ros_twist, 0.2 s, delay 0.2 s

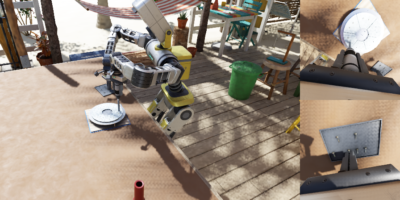R 356 -209 15, 0 0 -100, 41 -91 0, 2. L 340 117 178, 0 0 -100, 62 -79 0, 33. Base. Camera 498 1232 873, -25 -79 -55, -96 28 4

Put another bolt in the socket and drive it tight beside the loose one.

right_twist: {linear: {x: 0.002, y: 0.006, z: 0.020}, angular: {x: 0.04, y: 0.01, z: 0.04}}
right_gripper: {position: 0.000}
left_twist: {linear: {x: 0.001, y: 0.001, z: -0.009}, angular: {x: 0.00, y: 0.00, z: 0.00}}
left_gripper: {position: 0.023}
cmd_vel: {linear: {x: 0.000, y: 0.000}, angular: {z: 0.00}}
